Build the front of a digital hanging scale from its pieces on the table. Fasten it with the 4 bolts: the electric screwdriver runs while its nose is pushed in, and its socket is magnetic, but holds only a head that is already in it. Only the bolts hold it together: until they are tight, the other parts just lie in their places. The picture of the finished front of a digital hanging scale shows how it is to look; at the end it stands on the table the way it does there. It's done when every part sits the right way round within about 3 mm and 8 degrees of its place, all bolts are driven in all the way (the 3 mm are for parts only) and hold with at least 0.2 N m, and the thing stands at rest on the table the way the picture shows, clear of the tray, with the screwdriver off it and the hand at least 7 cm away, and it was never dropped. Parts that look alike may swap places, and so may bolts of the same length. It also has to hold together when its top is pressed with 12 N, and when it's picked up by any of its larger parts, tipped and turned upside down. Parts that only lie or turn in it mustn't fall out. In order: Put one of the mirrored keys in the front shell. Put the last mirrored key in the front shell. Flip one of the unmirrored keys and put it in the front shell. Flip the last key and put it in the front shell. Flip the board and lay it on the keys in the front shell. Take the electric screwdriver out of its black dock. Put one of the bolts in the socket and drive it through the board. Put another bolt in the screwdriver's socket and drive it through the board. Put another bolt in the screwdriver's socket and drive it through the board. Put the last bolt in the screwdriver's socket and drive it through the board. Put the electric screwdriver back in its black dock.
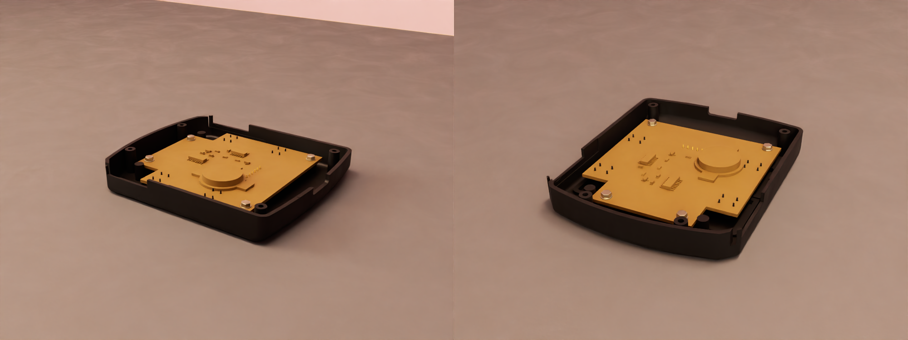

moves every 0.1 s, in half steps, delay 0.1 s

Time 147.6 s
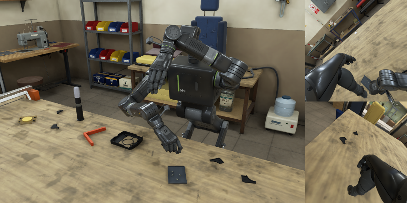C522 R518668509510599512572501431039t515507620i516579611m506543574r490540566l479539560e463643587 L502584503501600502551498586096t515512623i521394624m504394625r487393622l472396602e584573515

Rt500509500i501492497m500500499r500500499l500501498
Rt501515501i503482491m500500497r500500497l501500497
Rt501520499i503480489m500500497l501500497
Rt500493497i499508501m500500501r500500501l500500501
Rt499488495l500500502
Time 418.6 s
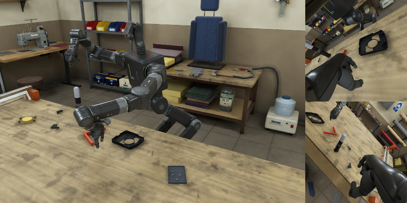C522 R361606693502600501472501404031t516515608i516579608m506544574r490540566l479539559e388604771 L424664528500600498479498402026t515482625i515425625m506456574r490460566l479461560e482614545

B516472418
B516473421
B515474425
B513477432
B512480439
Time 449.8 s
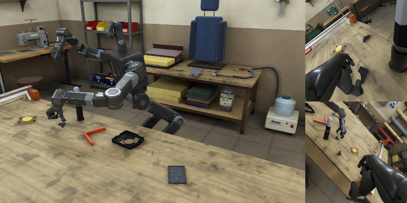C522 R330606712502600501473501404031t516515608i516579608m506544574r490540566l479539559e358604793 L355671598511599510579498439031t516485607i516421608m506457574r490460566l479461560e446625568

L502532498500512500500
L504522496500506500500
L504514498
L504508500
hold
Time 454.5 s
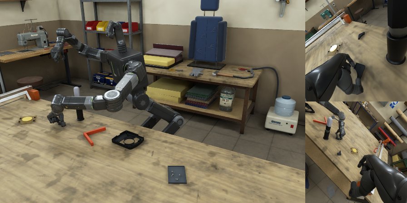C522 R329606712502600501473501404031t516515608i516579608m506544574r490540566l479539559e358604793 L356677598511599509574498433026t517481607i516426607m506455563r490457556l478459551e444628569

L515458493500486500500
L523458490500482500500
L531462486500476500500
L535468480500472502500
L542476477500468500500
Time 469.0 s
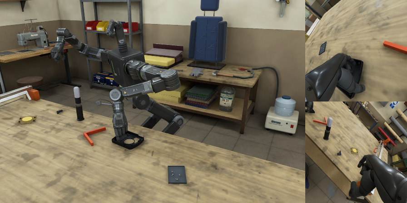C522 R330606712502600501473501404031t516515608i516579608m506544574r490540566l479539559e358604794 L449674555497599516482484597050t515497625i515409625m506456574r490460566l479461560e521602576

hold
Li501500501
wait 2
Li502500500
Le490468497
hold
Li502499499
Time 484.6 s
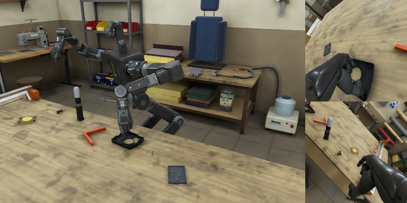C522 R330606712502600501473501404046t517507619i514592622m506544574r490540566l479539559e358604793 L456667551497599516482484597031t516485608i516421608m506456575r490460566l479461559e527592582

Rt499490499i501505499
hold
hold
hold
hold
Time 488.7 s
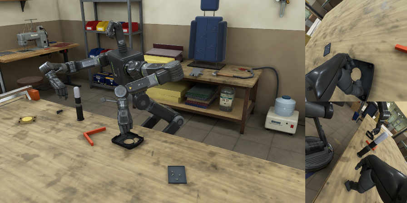C522 R345656653500600502584501446026t515518624i515574625m506544574r490540566l479539559e341626736 L456667551497599516482484597031t516485608i516421608m506456575r490460566l479461559e527592582

R508534472498478500500
R505522486498486500500
R502508496
hold
R500498502
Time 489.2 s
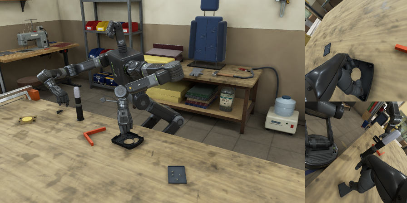C522 R347664646500600502593500462026t515518624i515574625m506544574r490540566l479539559e343629725 L456667551497599516482484597031t516485608i516421608m506456575r490460566l479461559e527592582

hold
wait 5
L492496505500504500500
L473494512500512500500
L444488522500526500500
L415482534498542498500
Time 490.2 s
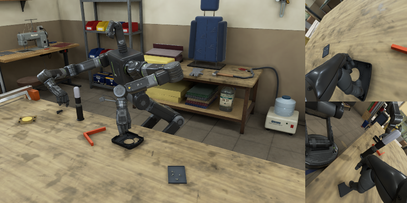C522 R347664646500600502593501462026t515518624i515574625m506544574r490540566l479539559e343629725 L454667551497599516485484598031t516485608i516421608m506456575r490460566l479461559e526593581

L390474551498556500500
L373468566498566500500
L372458578496570502500
L378452586494570504500
L390446589491568507500e416564462
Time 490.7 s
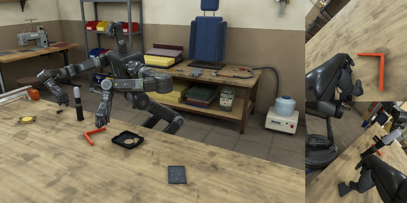C522 R347664646500600502593501462026t515518624i515574625m506544574r490540566l479539559e343629725 L426660565506599513536486592031t516485608i516421608m506456575r490460566l479461559e512604570

Re498492500 L404444586489564509500
L423448577489556509500e425560481
L444452562491544509500
L463468548495532508500e454544495
L478478531496520506500
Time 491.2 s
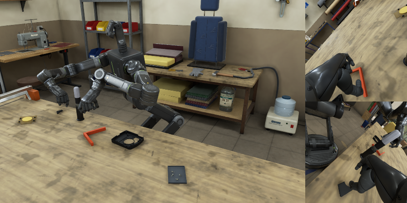C522 R347664646500600502593501462026t515518624i515574625m506544574r490540566l479539559e343627725 L406648583503600503574496567031t516485608i516421608m506456575r490460566l479461559e493618564

L489488515
hold
hold
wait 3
L502498502500502500500
hold
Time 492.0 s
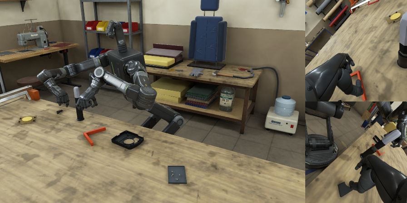C522 R347664646500600502593501462026t515518624i515574625m506544574r490540566l479539559e343628725 L404646585501600502578498563031t516485608i516421608m506456575r490460566l479461559e489621564

hold
B502496504
B506485516
B513470531
B519457544
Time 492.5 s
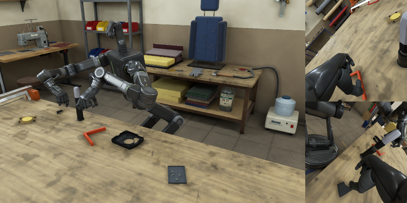C522 R346664645500600502593501464026t515518624i515574625m506544574r490540566l479539559e341628725 L405647585501600502578498563031t516485608i516421608m506456575r490460566l479461559e490621566

B524449552
B525447555
B524449554
B520457546
B514469533
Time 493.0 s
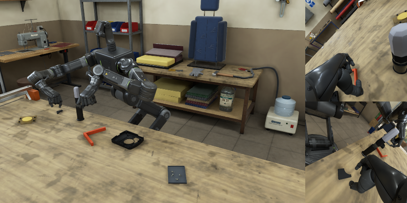C522 R335664642500600501598500479026t515518624i515574625m506544574r490540566l479539559e316628719 L402646593501600502567498575031t516485608i516421608m506456575r490460566l479461559e491621588

B507484516
hold
hold
hold
hold
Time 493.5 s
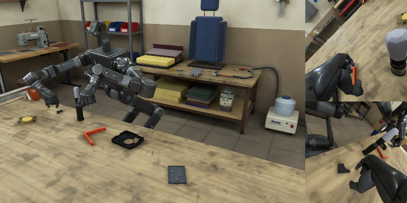C522 R331664640500600502599501487026t515518624i515574625m506544574r490540566l479539559e308628716 L401646595501600502560498580031t516485608i516421608m506456575r490460566l479461559e491621596

hold
hold
hold
hold
hold
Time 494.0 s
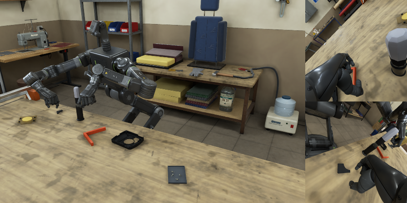C522 R331664640500600502599501486026t515518624i515574625m506544574r490540566l479539559e308628716 L401646595501600502561498580031t516485608i516421608m506456575r490460566l479461559e490621596

hold
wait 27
R502500506
R503506518
R506512534500498500500
R507518547
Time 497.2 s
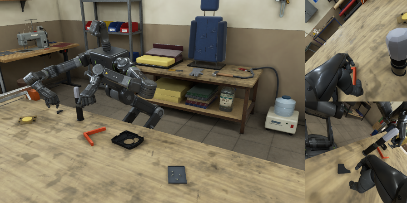C522 R332664640500600502599501487026t515518624i515574625m506544574r490540566l479539559e308628717 L402646595501600502560498580031t516485608i516421608m506456575r490460566l479461559e490621596

R509522551500498500500
R509528545500498500500
R508528533
R505526516
R502518506
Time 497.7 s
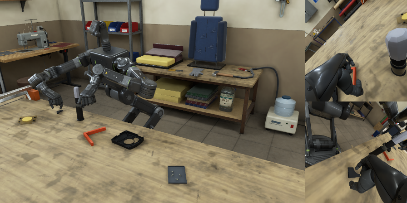C522 R333670650499600501599501488026t515518624i515574625m506544574r490540566l479539559e305633726 L402646595501600502561498580031t516485608i516421608m506456575r490460566l479461559e490621596

R504514502
R508508501
R510508501i500501500
R510510501t499503500i500497500
R510508501t499504500i500495500
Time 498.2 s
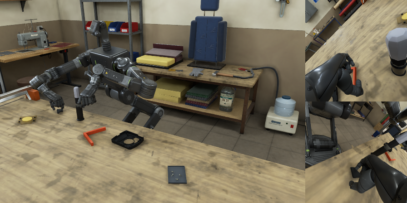C522 R335673651500600501599500488026t515518624i515575625m506544574r490540566l479539559e306635726 L402646595501600502560498580031t516485608i516421608m506456575r490460566l479461559e490621596

R510506501t500507500i501500500
R510504503t501500500i501499500
R512502503t501502500i501495500m500500499r500500499l500500499
R514498503t500503499i500492499m500500497r500500497l500500498
R514496501t500505499i500493499l500500497
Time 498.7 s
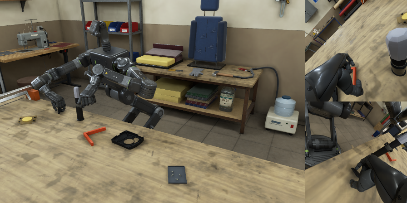C522 R337675650500600502599501488021t515523624i515573625m506544574r490540566l479539559e306636726 L402646595501600502560498580031t516485608i516421608m506456575r490460566l479461559e490621596

R514494501t500505499i500494499m500500497r500500497
R516490499t500505500i500495500m500500498r500501498l500501498
R516488499t500505500i501495499m500500498r500501498
R516488499t500506499i501494498m500500498r500501498l500501498
Rt500507498i501493498m500500498r500501498
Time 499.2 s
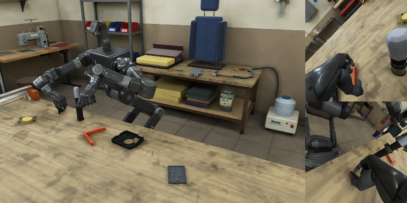C522 R341674650499600502599501488009t516529623i516564624m507544570r490541562l479540556e307636725 L402646595501600502561498580031t516485608i516421608m506456575r490460566l479461559e490621596

R506496500t500507499i500494499m500500498r500500498
Rt500506499i500495499m500501498r500500498l500500499
Rt501506499i501494499m500501498l500501499
Rt501507498i501493498r500501498l500501498
Rt501507498i501492498m500500498
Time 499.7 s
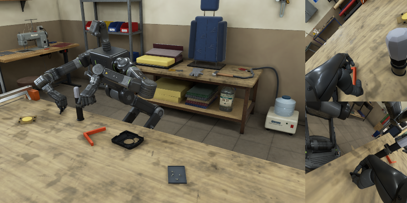C522 R342673649499600502599501488000t516539621i517555622m507544566r490542559l479541553e307636724 L402646595501600502560498580031t516485608i516421608m506456575r490460566l479461559e490621596

Rt500509497i501491497r500501498
Rt501509497l500500499
Rt501510497i502491497m500501499
Rt501510497i502490497
Rt501510496i502490496
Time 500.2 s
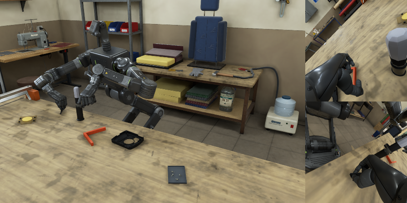C522 R342673649499600502599501488000t516541622i517553623m507545564r490543557l478541551e307636725 L402646595501600502561498580031t516485608i516421608m506456575r490460566l479461559e490621596

Rt501511496i501488495
Rt501512496r500501499
hold
Rt502515494i503486494
R502496502t502521490i504480490r500499500
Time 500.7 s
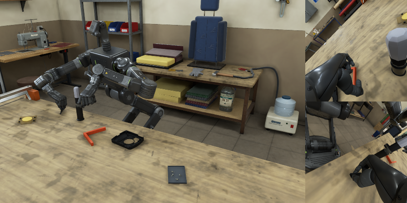C522 R342673649499600502599501488000t516541622i517553623m507545563r490543556l478541551e307636725 L402646595501600502561498580031t516485608i516421608m506456575r490460566l479461559e490621596

R502494502i504478489
R494494496t502522489i503477488
R483496485t503523489
R470498474t504524488i505476487e504484476
R460500467t504522489i504477488r499501500
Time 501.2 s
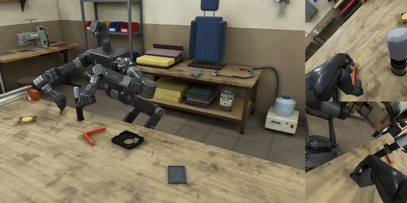C522 R341672648499600502599501488000t515542622i517553623m507545563r490543556l478541551e307635723 L402646595501600502561498580031t516485608i516421608m506456575r490460566l479461559e490621596

R456498465t503520490i504479489
R458498467t503519491i504481490
R468498474t503518492i504482491
R481502487t503514494i503485493
Rt501505498i501494498
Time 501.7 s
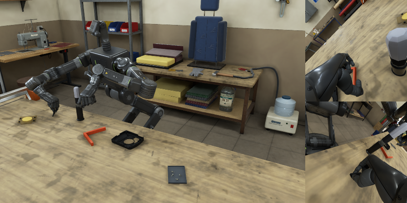C522 R332672640500600502599500488000t515542622i517553623m507545563r489543556l478541551e309632716 L402646595501600502560498580031t516485608i516421608m506456575r490460566l479461559e490621596

R502500502t499500500i500501500
R508498501500500502500t499499500i499501500
R510498499500500504500i499501500
R516498497500500506500
R520496497501500510500t501499500i500501500
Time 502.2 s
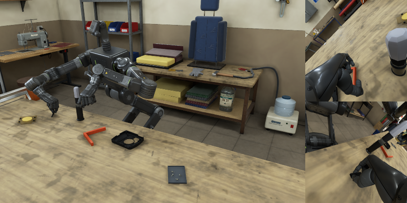C522 R332673639498600502599502488000t515540623i517555624m507545563r489543556l478541551e310632715 L402646595501600502561498580031t516485608i516421608m506456575r490460566l479461559e490621596

R522498499501500514500t500490500i499509500m500499503r500498502l500499501
R520498499503500518500t500492501i499506500m500498504r500498504
R520502501503500518500t500490501i499509501m500500503r500500504l501498505
R518500499501500518500m500498504r500499503
R518502501501500514500t500491501i500510501m500498504r500500502
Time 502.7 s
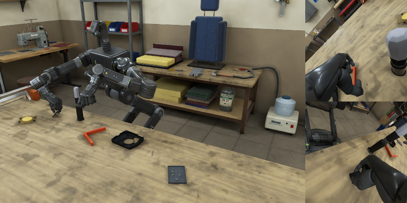C522 R337673638487599504598514489007t515531623i515563624m507544567r490542560l478540553e310630713 L402646595501600502560498580031t516485608i516421608m506456575r490460566l479461559e490621596

R518502501501500512500t500490501i500510501m500498504r500500502l500500502
R520500501i500507500m500500502r500500502l500500502
R522494501m499502504r500500502
R516474503r500500502l500500502
R510456503
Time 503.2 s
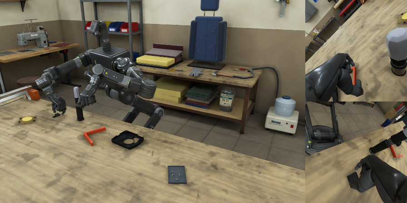C522 R341673638479598505597522489024t515519624i515575625m507543572r490541563l479539558e311630711 L402646595501600502560498580031t516485608i516421608m506456575r490460566l479461559e490621596

R502442502e495468492
R500444500r500499501
R498460500
R500480502
hold
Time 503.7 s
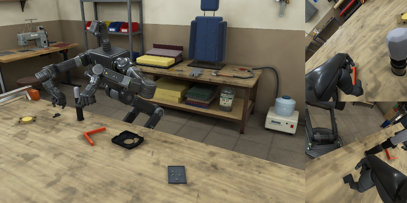C522 R342663638479598504597522489026t515519624i515575625m506544574r490541565l478539559e310624710 L402646595501600502561498580031t516485608i516421608m506456575r490460566l479461559e490621596

Rr500500501
hold
hold
hold
hold
hold
hold
hold
hold
hold
R500498502
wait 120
L498500500500506500500
L496502498500514502500
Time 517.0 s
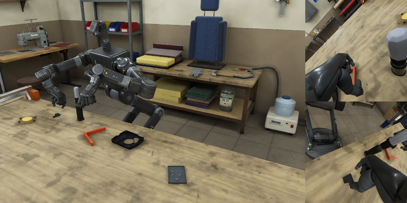C522 R342662638479598504597522489026t515519624i515575625m506544574r490541566l478539559e310624710 L402646595501600502561498580031t516485608i516421608m506456575r490460566l479461559e490621596

L490508495502526502500
L487514491502536502500
L483520487504548502500
L481522485504556504500
L481524483504562504500
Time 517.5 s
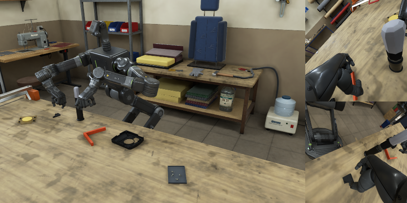C522 R342662638479598504597522489026t515519624i515575625m506544574r490541566l478539559e310624710 L399649593501600503577497563031t516485608i516421608m506456575r490460566l479461559e495619598

L479524483504562504500
L479526483504562504500
L479526485506562504500
L479526485506562502500
L477524484504564500500
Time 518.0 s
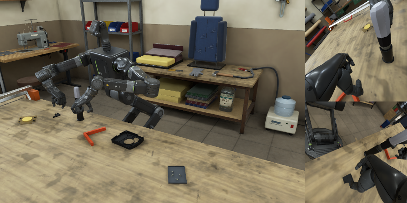C522 R342662638479598504597522489026t515519624i515575625m506544574r490541566l478539559e310624710 L394656589500600507598498517031t516485608i516421608m506456575r490460566l479461559e495621598

L475524484504562500500
L477524486504564498500
L477526486504562498500
L477526486502562498500
L481524489502554498500
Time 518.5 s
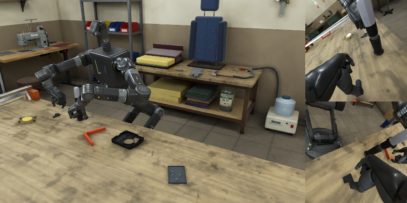C522 R342662638479598504597522489026t515519624i515575625m506544574r490541566l478539559e310624710 L389662585505599510596498471031t516485608i516421608m506456575r490460566l479461559e480632594

L485518491502548498500
L488512493502536498500
L490508495500524498500
hold
L498498502500504500500
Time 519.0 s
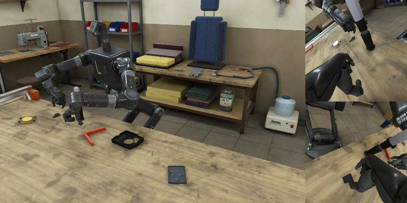C522 R342662638479598504597522489026t515519624i515575625m506544574r490541566l478539559e310624710 L385667582510599510576499435031t516485608i516421608m506456575r490460566l479461559e464636592

hold
hold
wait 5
B499501497
B498503490
B496506479
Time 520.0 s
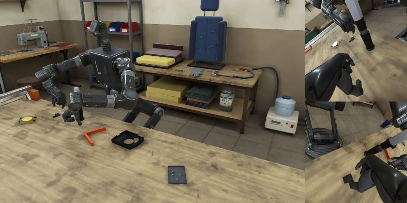C522 R342662638479598504597522489026t515519624i515575625m506544574r490541566l478539559e310624710 L384668582511599510575499434031t516485608i516421608m506456575r490460566l479461559e463636592

B494509466
B491512454
B489514445
B488517437
B487519429
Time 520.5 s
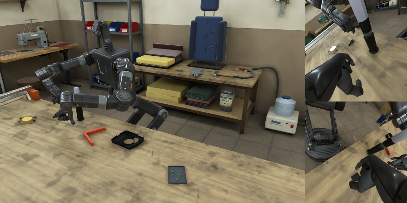C522 R339662646479598507595522478026t515519624i515575625m506544574r490541566l478539559e316624724 L375668586512599509567499426031t516485608i516421608m506456575r490460566l479461559e453636587

B485521423
B485522419
B485522418
B485523416
B485522418
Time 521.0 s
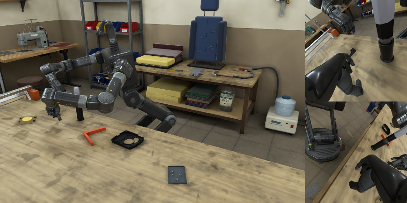C522 R335662671482598512585522451026t515519624i515575625m506544574r490541566l478539559e333624750 L352667604514599505543499410031t516485608i516421608m506456575r490460566l479461559e428636582

B485521420
B486519426
B487518434
L502498502 B489516441
B490513450
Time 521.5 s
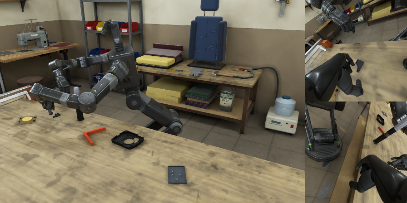C522 R337662695486598517569522430026t515519624i515575625m506544574r490541566l478539559e358624771 L336667625514599501517499402031t516485608i516421608m506456575r490460566l479461559e404636583

B492510461
B494508472
B497504484
hold
hold
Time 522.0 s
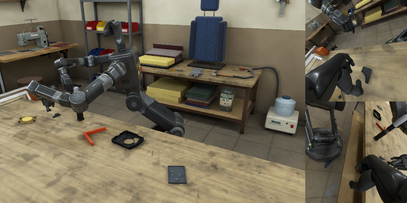C522 R341662705488598518559522422026t515519624i515575625m506544574r490541566l478539559e371624778 L331668636514599499504499400031t516485608i516421608m506456575r490460566l479461559e392636586

hold
hold
hold
hold
hold
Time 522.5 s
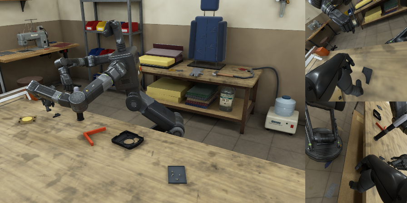C522 R341662705488598518559522422026t515519624i515575625m506544574r490541566l478539559e371624778 L330668636514599499504499400031t516485608i516421608m506456575r490460566l479461559e392636586

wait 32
L504502500
L506510498
L510520497500498500500
L514532495
L518538493498498500500
L516536495498498502500
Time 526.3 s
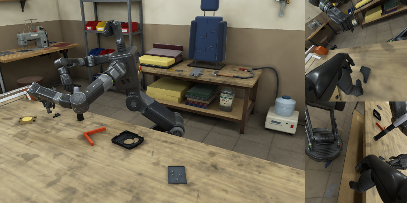C522 R341662705488598518559522422026t515519624i515575625m506544574r490541566l478539559e371624778 L332672635515599499505499400031t516485608i516421608m506456575r490460566l479461559e394637585

L512526499
L506516500
L504510502
hold
L500500502
